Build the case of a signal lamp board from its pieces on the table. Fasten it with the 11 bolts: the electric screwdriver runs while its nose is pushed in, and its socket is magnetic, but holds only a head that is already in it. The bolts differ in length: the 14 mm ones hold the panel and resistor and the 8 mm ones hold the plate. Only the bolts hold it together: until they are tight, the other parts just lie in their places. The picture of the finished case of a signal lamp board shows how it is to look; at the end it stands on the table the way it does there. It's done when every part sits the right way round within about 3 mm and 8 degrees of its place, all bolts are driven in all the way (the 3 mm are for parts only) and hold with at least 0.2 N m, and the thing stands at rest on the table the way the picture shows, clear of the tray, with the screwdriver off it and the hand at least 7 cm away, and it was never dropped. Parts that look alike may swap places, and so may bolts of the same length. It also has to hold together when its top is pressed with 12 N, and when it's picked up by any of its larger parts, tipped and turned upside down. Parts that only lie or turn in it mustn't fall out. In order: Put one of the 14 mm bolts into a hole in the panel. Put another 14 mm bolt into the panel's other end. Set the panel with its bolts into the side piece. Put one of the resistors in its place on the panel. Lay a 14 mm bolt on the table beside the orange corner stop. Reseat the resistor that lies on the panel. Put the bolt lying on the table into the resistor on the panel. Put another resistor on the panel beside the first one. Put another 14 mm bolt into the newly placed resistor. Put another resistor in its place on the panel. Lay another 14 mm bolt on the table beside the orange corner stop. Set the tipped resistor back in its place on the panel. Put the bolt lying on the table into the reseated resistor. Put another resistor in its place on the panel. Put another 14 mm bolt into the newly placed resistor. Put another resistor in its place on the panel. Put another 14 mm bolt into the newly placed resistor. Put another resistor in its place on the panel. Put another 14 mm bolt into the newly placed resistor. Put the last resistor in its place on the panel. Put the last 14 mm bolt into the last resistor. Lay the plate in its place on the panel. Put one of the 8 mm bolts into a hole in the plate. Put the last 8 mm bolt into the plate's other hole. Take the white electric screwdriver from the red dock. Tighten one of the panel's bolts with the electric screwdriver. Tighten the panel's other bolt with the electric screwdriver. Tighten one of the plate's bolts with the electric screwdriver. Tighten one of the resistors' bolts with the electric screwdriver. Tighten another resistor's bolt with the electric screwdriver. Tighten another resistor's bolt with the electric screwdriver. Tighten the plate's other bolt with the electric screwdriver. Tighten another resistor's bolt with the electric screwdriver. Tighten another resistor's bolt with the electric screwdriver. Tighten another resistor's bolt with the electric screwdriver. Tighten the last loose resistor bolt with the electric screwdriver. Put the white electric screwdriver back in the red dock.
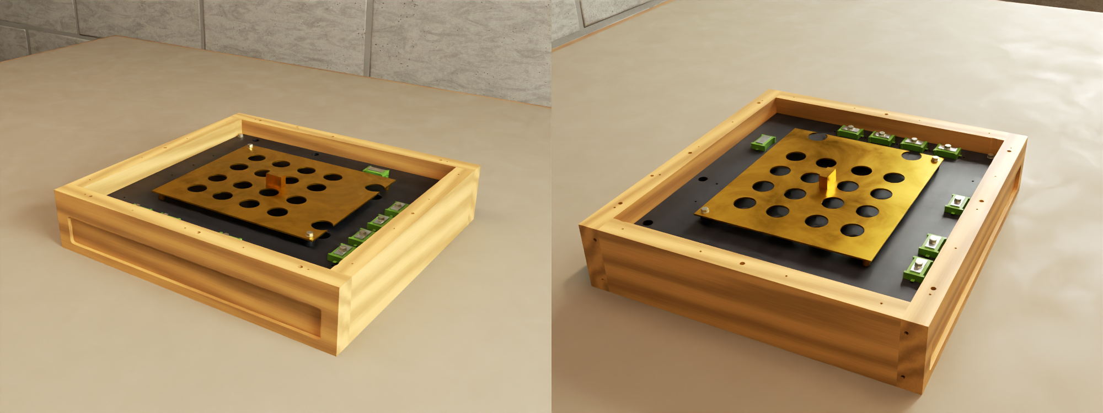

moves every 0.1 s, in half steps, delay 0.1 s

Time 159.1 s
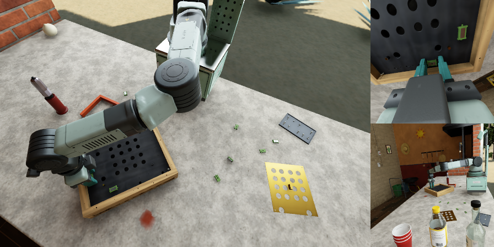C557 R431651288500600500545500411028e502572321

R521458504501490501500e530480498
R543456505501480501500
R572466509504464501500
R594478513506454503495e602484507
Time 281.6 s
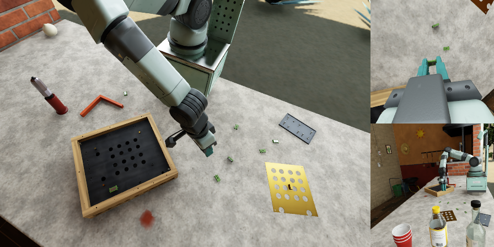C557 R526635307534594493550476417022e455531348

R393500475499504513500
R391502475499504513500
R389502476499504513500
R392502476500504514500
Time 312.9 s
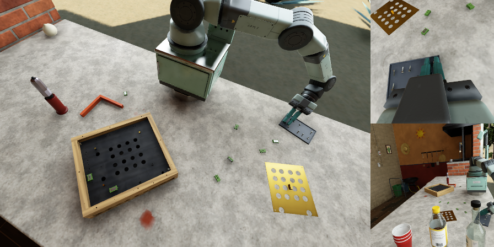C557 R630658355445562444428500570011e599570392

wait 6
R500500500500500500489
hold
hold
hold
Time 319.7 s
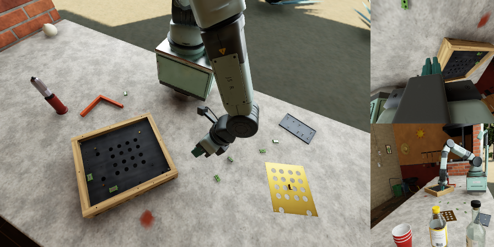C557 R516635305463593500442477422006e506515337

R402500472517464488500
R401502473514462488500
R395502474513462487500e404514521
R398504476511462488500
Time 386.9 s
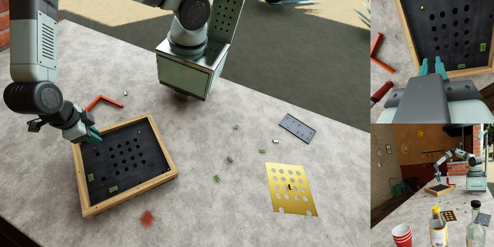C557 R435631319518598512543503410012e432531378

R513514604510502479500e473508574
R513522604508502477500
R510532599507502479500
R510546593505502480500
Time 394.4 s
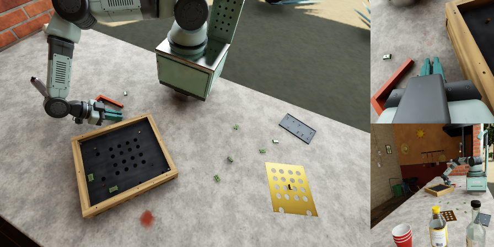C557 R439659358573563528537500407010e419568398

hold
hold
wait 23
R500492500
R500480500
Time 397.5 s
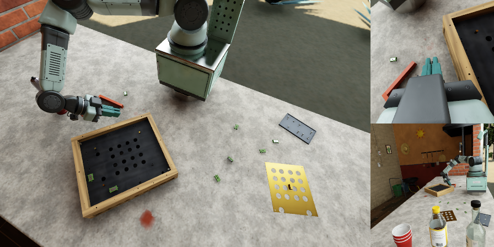C557 R439649355570565528537501407006e419561398

R492446420492494534500
R490460407489494540500
R488470397487494543500
R488480394485494544500
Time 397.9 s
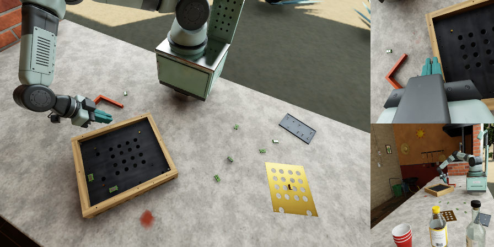C557 R437638337549583526540505409006e424545389

R490488393482494544500e536462440
R491496391478494543500
R490502390477496541500
R488508388474496541500
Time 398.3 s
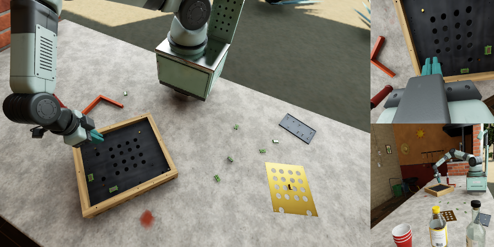C557 R435636313518597515542506410006e432537375

R488516400474496536500
R490524412476496530500
R492526436482498522500
R495524465487498513500
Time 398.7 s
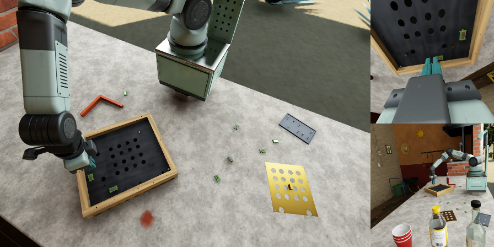C557 R433639292493600498544501410006e440535362

R497520486494500506500
R498512493497500503500
hold
R500502500
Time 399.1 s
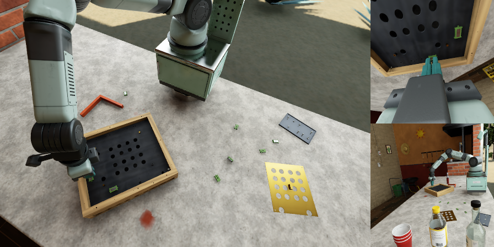C557 R432642288489599493545499410006e442536358

hold
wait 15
R499504499
R496508499
R496510499
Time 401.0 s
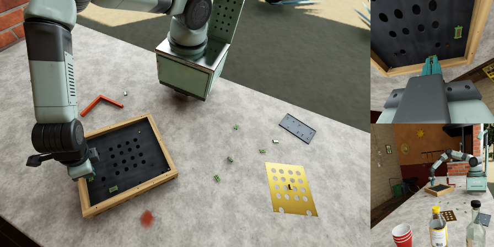C557 R432643288489599493545499410006e442537358

R499510499
R499510499501500501500
R499508499
R500508500
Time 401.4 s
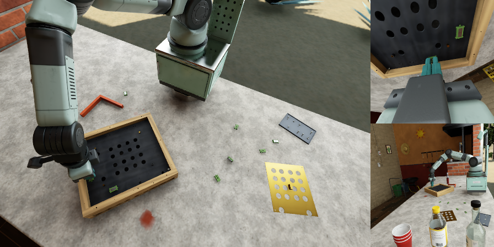C557 R432645288488599494545500410006e442538357

R500508500
R500506500
R499504499
R499504499
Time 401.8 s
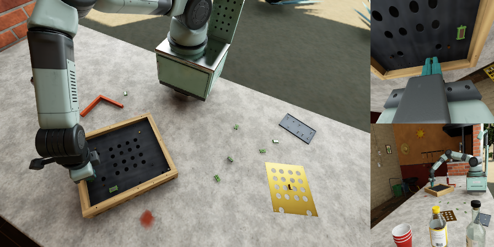C557 R432647288488599494545500410006e442539356

hold
hold
R497500500
R496500499
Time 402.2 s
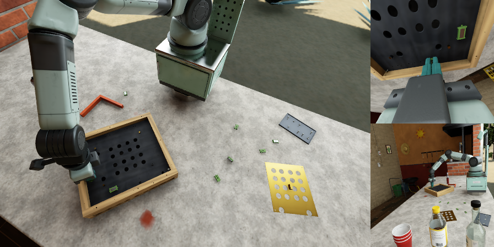C557 R431647288488599494544500410006e442540356

R497500497499500501500
R500502500496500507500
R501502501493500513500e513482496
R501504501493500516500
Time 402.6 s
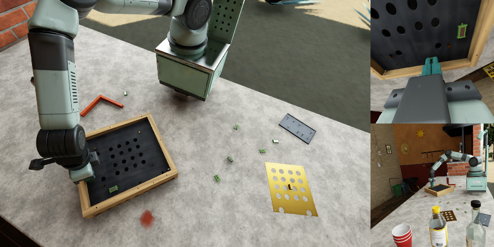C557 R431647288486599492544499410006e443539356

R503504500493500516500
R504504501493500516500
R503504503493500513500
R503504503493500510500
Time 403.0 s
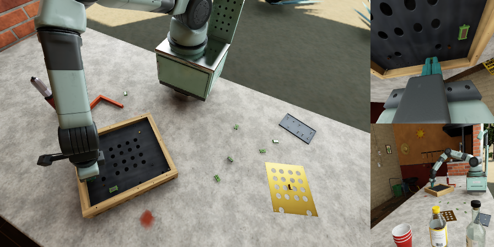C557 R431647288474596487544500410006e448534353

R501504501496500507500
R501504501497500506500
R501504501497500506500
R501506501
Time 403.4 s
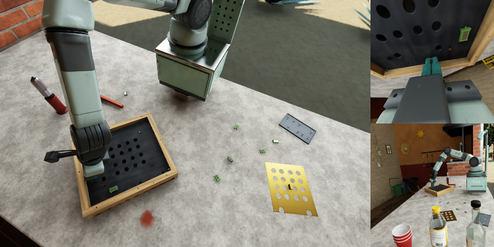C557 R432647288468593483545499411006e452531351

hold
hold
hold
hold
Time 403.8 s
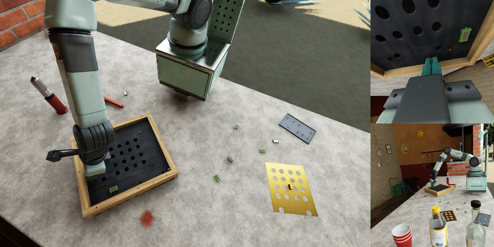C557 R432648288466592482545499411006e453530350

hold
hold
hold
hold
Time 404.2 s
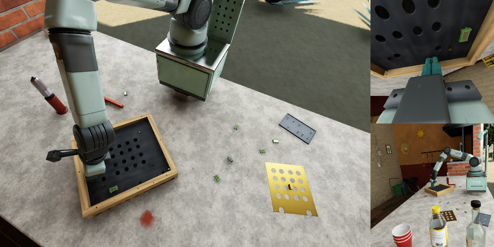C557 R432648288466592482545499411006e453530350

R504504501
R503502503
hold
R497502500
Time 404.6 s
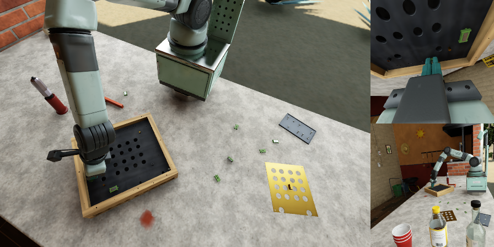C557 R432648288466592482545499411006e453530350

hold
hold
R499502499
R500502497
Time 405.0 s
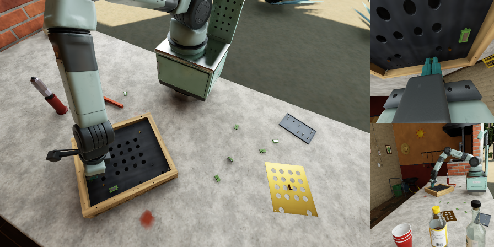C557 R432648288466593482545499411006e453530350

hold
R501502499
R503502500
hold
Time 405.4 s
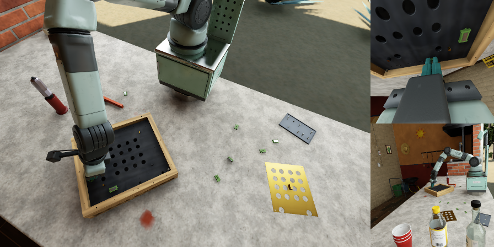C557 R432648288466592482545499411006e453530350

R500502500
R499502501
hold
hold
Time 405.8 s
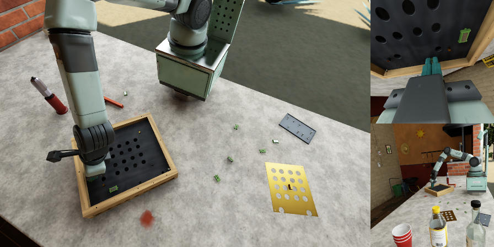C557 R432648288466592482545499411006e453530350

hold
hold
hold
Re553482468
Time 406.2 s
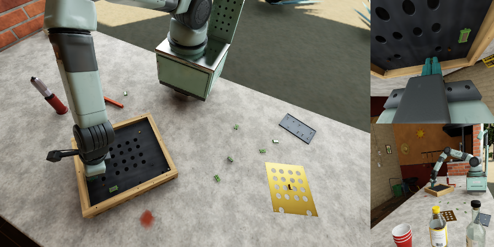C557 R432648288466592482545499411006e453530350

hold
R500500500
R497494500
R500490500501500499500
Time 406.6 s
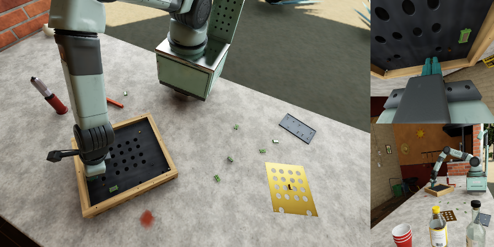C557 R432648288467593482545499411006e460528346

R501490499504500496500
R500492500506500491500
R500494500505500489500
R499492499505500486500
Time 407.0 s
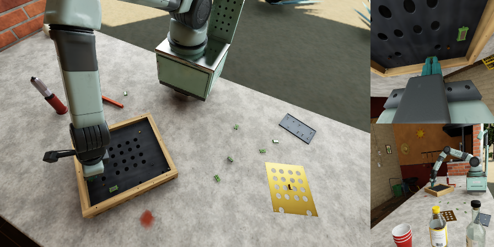C557 R432646288470594485545500411006e457528348

R500492500507500484500
R500492500508500486500
R500492500507500487500
R500494500505500489500
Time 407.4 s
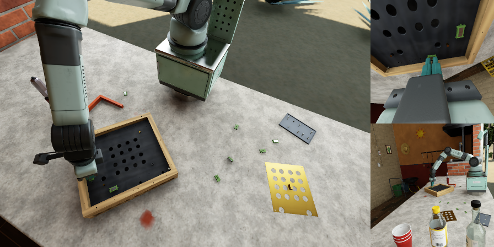C557 R432644288480597490545500411006e450531353

R500494500505500489500
R500496500503500491500
R500498500503500494500
hold
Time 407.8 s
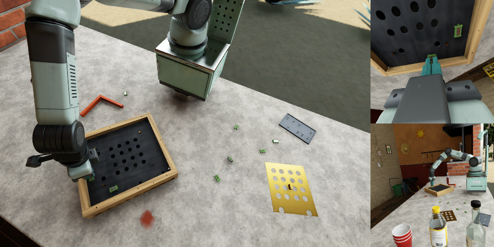C557 R432643288488599493545499410006e446534355

hold
hold
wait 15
R500502500
R501506501
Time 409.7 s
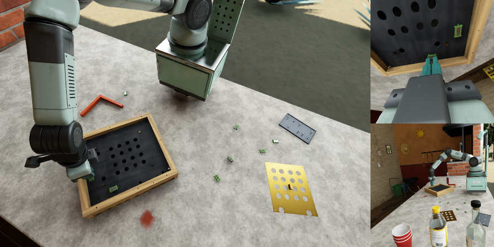C557 R432643288489599494545500410006e446534355

R501510501
R500510500
R500508500
R500508500
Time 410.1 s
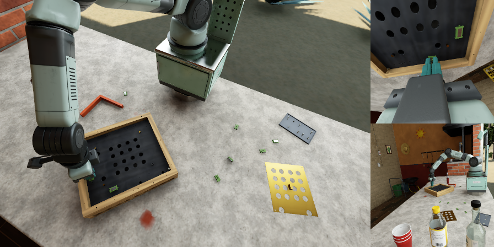C557 R432645288489599494545500411006e446535354

R499508501
R499506501
R500506500
hold
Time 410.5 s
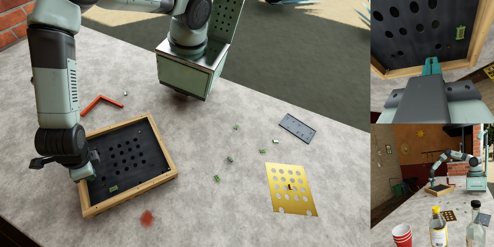C557 R432646288489599494545500410006e446536354

R500504500
hold
R499502499
hold
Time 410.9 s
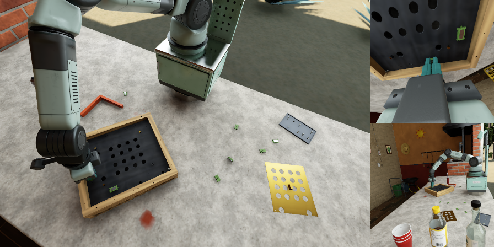C557 R432647288489599494545500410006e446537354

R499500499
R497500500
R497502500497500506500
R500502500495500511500
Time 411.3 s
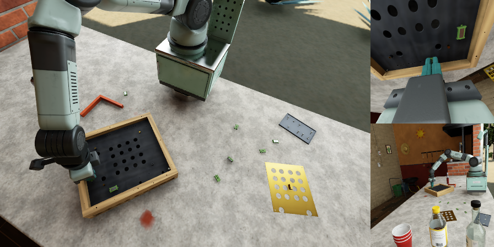C557 R431647288488599494544500410006e446537354

R503502500492500514500
R503502500493500516500
R501504501493500516500
R501502501493500516500
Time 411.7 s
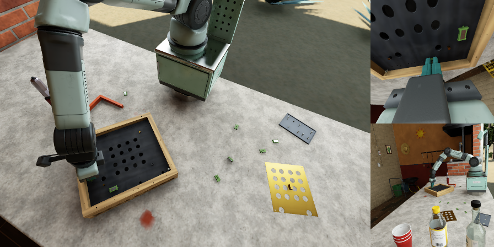C557 R432648288477597489545500410006e451533351

R501500501493500513500
R501500501496500510500
R501500501496500507500
R501502501497500506500
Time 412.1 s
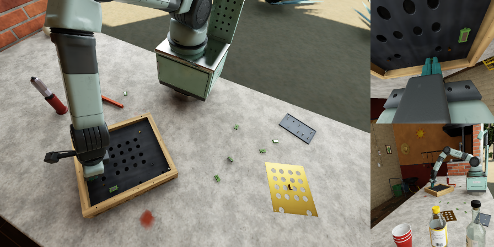C557 R432648288469594484545499411006e458529347

R500502500499500504500
hold
hold
hold
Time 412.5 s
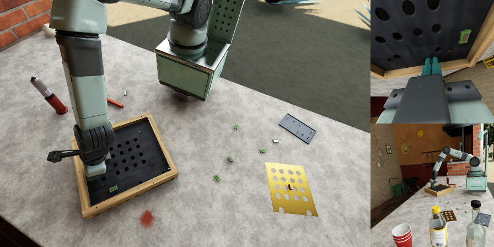C557 R432648288467593482545499411006e461528345

hold
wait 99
R500500500500500500514
R500500500500500500506
hold
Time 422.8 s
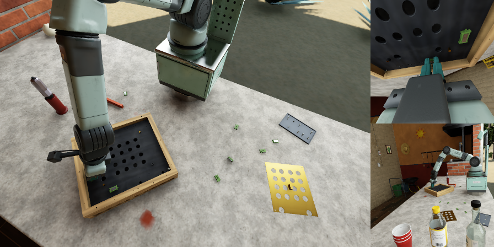C557 R432648288467593483545499411017e461528345

hold
hold
hold
R501498501
R503488503
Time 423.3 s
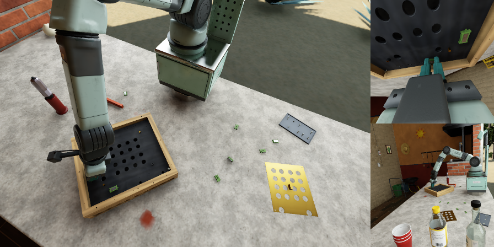C557 R432648288467593483545499411012e461528345

R504474504500502500500
R506460511499508499500
R503456525496518496505
R495462548493536493500
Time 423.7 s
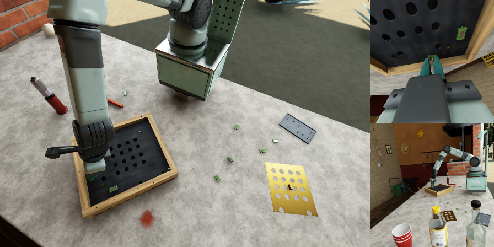C557 R433643289467593483543499410012e462523347

R490474565490552487500
R490484571488556486500
R489490572488558489500
R490494571488558489500
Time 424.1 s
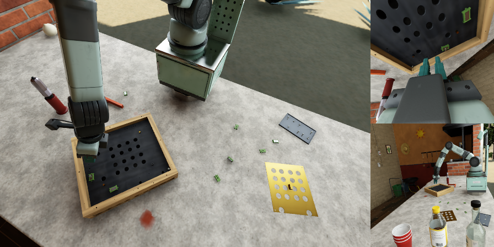C557 R432636302469594487509489401017e462514354

R494494572490558487504
R494496575491560489500
R494498572490558490500
R496498571490558490500
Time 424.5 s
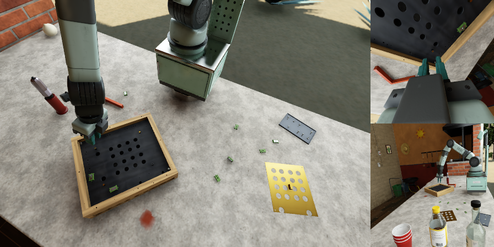C557 R430635318472596492464482408021e463508359

R497500569490558490505
R497502569491558492500
R498502571493558490500
R500502569491560492500
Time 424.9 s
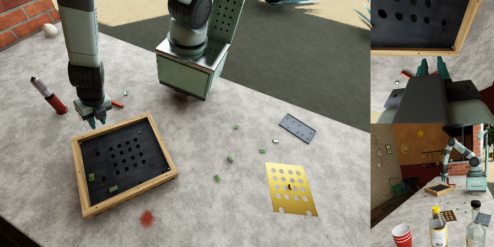C557 R429635334477597496427480435026e464504363

R501504568491558492504
R503506569491560492500
R505506569494560492500
R507508568494560492500
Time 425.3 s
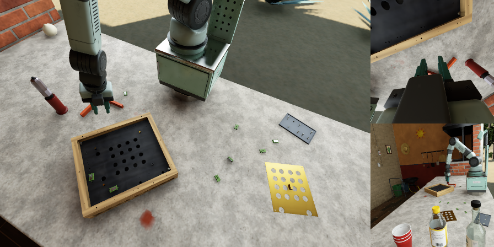C557 R429636349482598499405482476030e462502369

R507508565493558493503
R508510564493558493500
R510512562496560493500
R511514566496560493500
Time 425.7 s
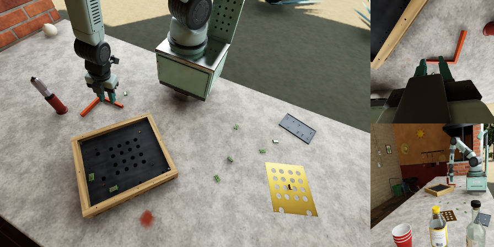C557 R431638363488599500403488521033e458501374

R511516563496558493500
R511520563496560493500
R510522562496560493500
R511528563496560493500
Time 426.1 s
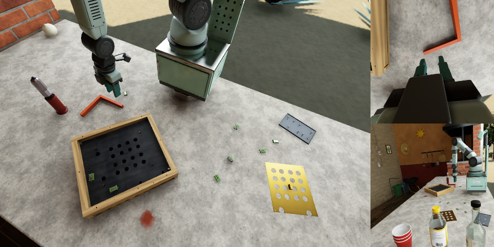C557 R433641377493600501422494563033e452503381

R512536556497556494500
R512546551499550496500
R509546537499538496500
R506538523500522497500
